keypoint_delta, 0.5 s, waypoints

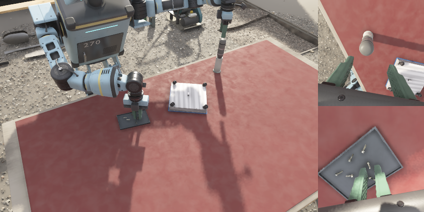R -98 881 836, 1 100 -1, 99 -1 -12, 15. L 343 646 1233, 0 100 -1, -8 -1 -100, 66. Base. Camera 909, 0 70 72, 100 -1 0

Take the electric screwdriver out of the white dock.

R501500500503501501494501502 L513562513500500502499498502 B500500500
